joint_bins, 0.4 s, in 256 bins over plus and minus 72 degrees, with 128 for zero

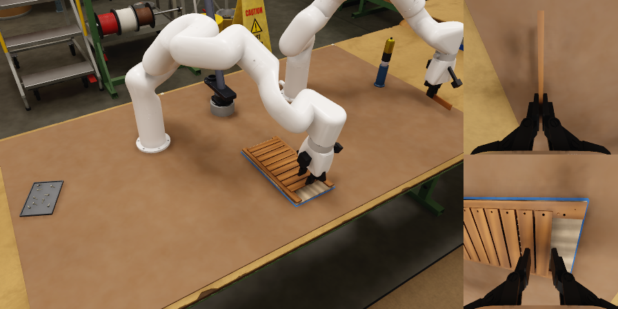R joints 31 41 2 85 7 65 -62, 537 5 57, -23 0 -97, 97 2 -23, 31. L joints -25 31 -28 107 19 46 -73, 414 759 67, 1 0 -100, -17 -99 0, 4. Camera 1214 -668 900, -67 39 -64, 51 86 -1

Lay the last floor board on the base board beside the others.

128 128 128 128 128 128 128 90 128 128 128 128 128 128 128 0
